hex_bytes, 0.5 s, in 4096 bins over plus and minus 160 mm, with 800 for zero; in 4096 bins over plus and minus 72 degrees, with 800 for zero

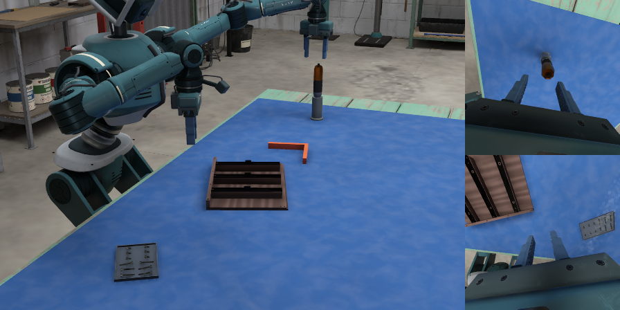R -109 529 1466, 1 100 0, -3 0 -100, 32. L 294 501 2253, -1 100 0, 91 0 -42, 56. Base. Camera 747, -1 37 93, 100 1 0

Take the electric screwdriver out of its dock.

626AAA63E8057FE7FFB5B83F81284B8037FC7E07D6800800800
